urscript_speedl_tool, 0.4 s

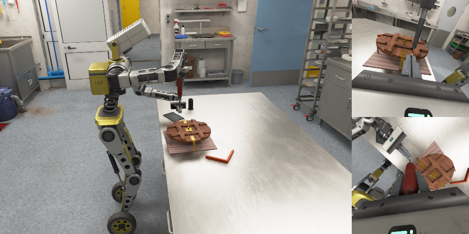R 17 611 1830, 0 100 0, 92 0 -40, 31. L 16 812 1843, 11 10 -99, -99 -1 -11, 2. Base. Camera 926, -1 42 91, 100 1 0

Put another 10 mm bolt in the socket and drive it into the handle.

speedl(in_tool([0.006, -0.003, 0.009, 0.00, 0.00, 0.00]), a=5) # right
rq_move(255) # right
speedl(in_tool([0.000, 0.000, 0.000, 0.00, 0.00, 0.00]), a=5) # left
rq_move(255) # left
set_base([0.000, 0.000, 0.000])
